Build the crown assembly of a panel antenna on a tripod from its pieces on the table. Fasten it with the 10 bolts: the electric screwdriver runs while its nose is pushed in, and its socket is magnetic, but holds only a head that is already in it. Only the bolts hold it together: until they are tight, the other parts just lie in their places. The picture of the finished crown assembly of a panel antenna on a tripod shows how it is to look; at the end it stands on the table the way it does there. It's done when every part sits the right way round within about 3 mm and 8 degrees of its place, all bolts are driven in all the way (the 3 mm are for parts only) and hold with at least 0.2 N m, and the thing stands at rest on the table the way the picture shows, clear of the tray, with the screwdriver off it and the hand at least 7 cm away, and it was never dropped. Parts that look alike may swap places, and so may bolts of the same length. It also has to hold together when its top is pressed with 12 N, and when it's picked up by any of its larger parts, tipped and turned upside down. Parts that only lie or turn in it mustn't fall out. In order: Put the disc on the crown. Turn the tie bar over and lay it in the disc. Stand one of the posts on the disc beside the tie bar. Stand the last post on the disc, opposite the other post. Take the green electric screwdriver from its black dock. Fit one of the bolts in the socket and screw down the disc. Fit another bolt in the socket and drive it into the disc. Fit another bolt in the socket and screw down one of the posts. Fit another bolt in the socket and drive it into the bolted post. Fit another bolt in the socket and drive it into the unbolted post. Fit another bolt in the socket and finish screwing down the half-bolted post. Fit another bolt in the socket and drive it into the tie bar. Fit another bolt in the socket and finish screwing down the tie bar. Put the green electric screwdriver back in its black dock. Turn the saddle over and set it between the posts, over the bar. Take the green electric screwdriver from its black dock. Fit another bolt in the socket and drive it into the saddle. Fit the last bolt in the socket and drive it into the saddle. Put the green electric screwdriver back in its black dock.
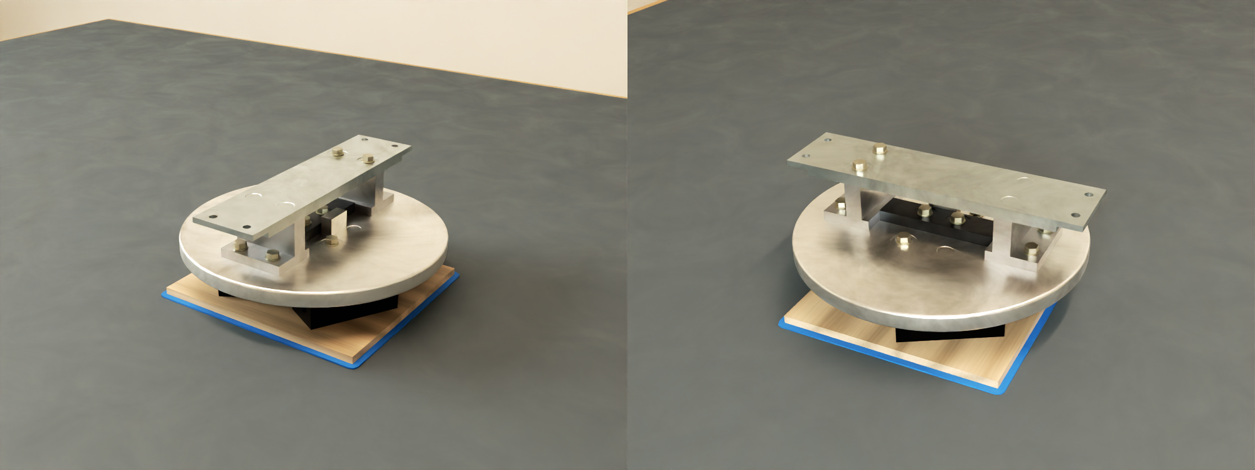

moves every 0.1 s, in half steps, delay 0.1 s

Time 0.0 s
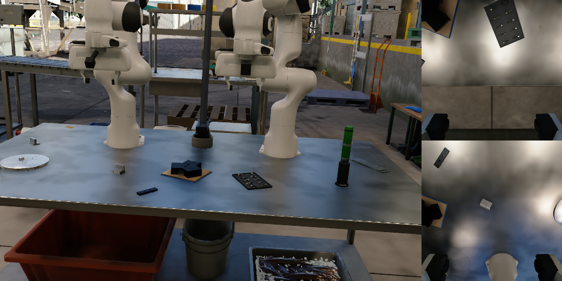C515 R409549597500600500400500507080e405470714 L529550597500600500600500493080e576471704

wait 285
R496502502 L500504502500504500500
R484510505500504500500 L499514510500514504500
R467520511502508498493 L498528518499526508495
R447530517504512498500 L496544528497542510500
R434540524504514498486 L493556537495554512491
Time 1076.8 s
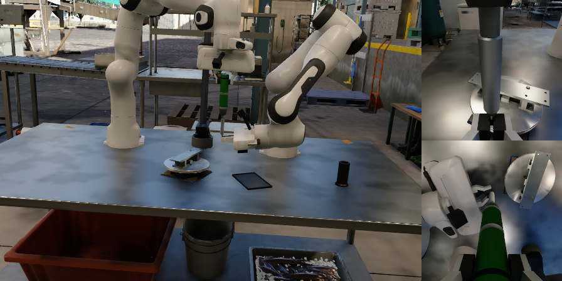C515 R512547614500600501406500533030e430476699 L512597614401511507507500600003e619497653

R498512500
R498512500
R498512500
R498514502
R500510502
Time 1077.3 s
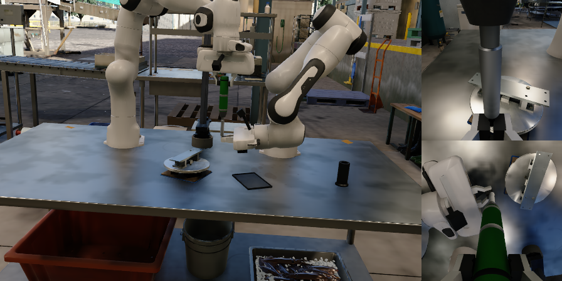C515 R512549614501600501406500533030e430476699 L512597614401511507507500600003e619497653

R500510500 L500498500
hold
hold
R500502500
R500498500
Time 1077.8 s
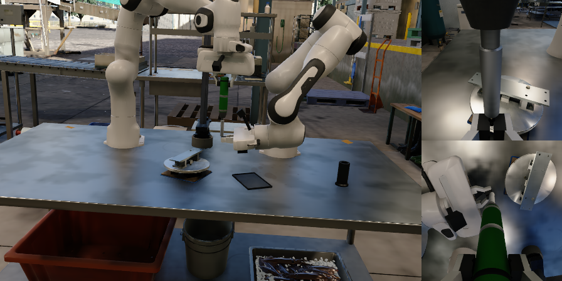C515 R512549614500600500406500533030e431477699 L512597614401511508508500600003e619497653

hold
R500502500
hold
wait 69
L500498500500500500514
L500498500500500500508
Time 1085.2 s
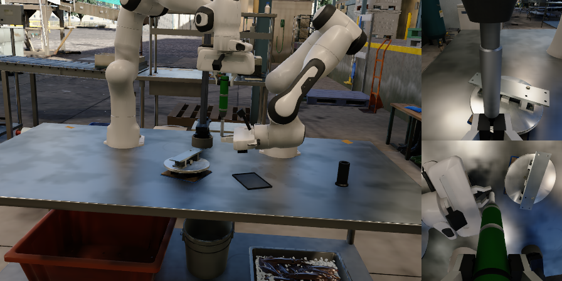C515 R512548614500600501406500533030e430477699 L512597614401511507507500600003e619497653

hold
hold
R498504502
R486502505 L514498499
R471502509 L534498497
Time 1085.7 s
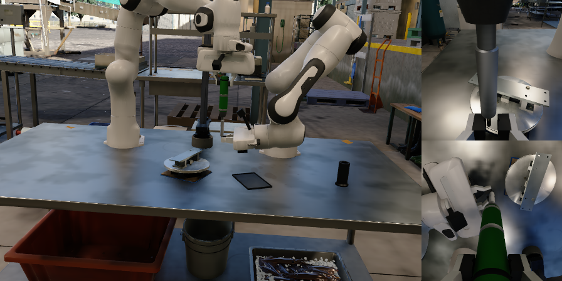C515 R512548614500600500406500533030e430476699 L512597614401511508508500600011e619497653

R448510525 L562496495
R440514543 L580494493
R435522558 L590490494
R433530564e394488501 L588490496e514480545
R439536563 L570492498
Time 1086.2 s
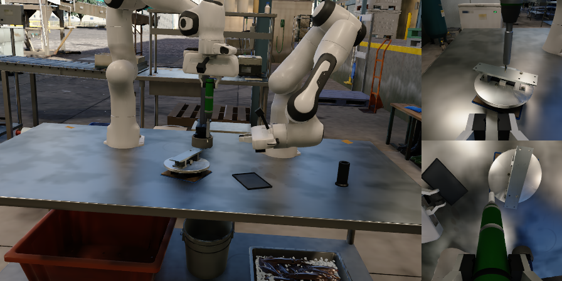C515 R498553623500600500406500533030e413472701 L530595613401511507507500600011e621492662

R451538554 L548494498
R469536533 L524496498
R485528511 L510498497
R494516503 L502500500
R498506500
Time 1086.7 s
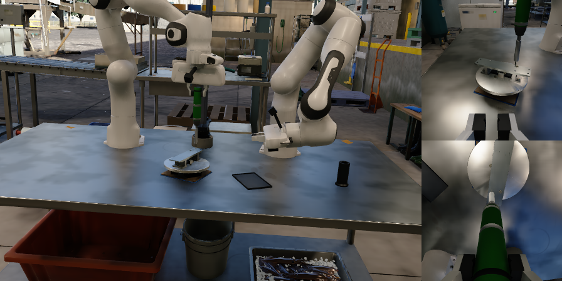C515 R489562633500600500406500533030e398472701 L539594612401511507507500600011e623489668

hold
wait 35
R500500500
R502504502
R502508502
R502508502
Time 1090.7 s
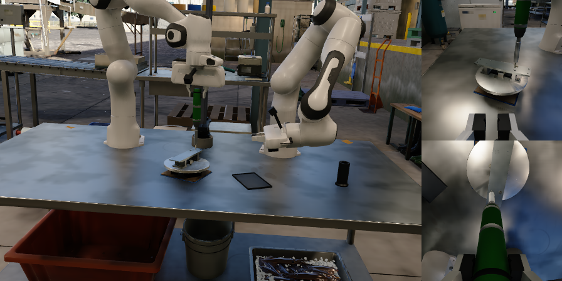C515 R489563633500600500406500533030e398472701 L540594612401511507507500600011e623489668

R500508500
R500506500
R500506500
R502504500
R500504500
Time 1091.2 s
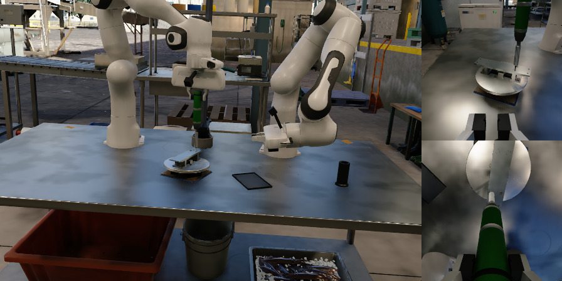C515 R489566633500600500406500533030e400472701 L540594612401511507507500600011e623489668

R500504500
R500504500
hold
hold
hold
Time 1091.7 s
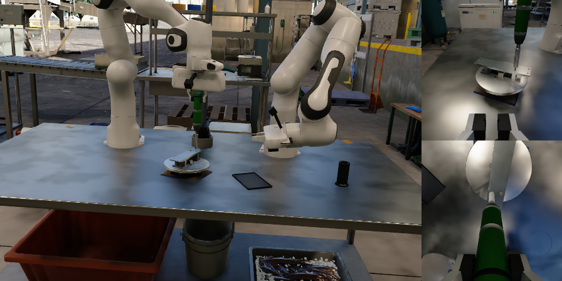C515 R489567633500600500406500533030e401472701 L540594612401511507507500600011e623489668

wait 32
R500500500
R500504500
R500508500
R498508500
hold
R500502500
hold
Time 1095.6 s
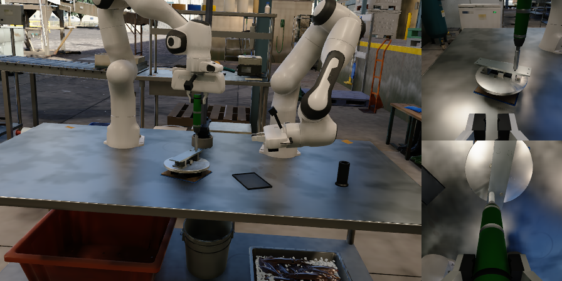C515 R489569633500600500406500533030e401472701 L540594612401511507507500600011e623489668

R500502502
hold
hold
hold
R500504500
hold
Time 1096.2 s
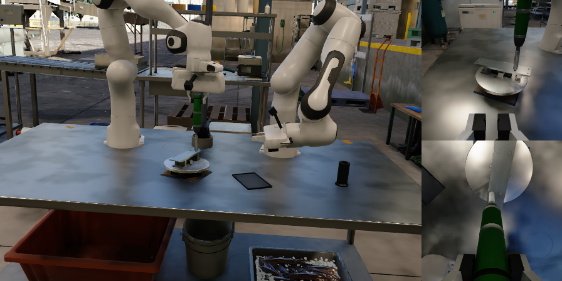C515 R489569633500600500406500533030e401472701 L540594612401511507507500600011e623489668

hold
R498504500
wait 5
R500504500
hold
R500506500
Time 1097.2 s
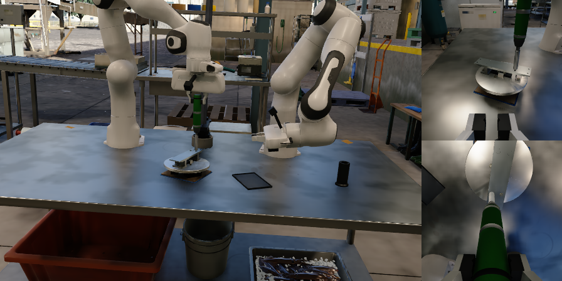C515 R489569633500600500406500533030e401472701 L540594612401511507507500600011e623489668

hold
R498506500
hold
R498506500
R500506500
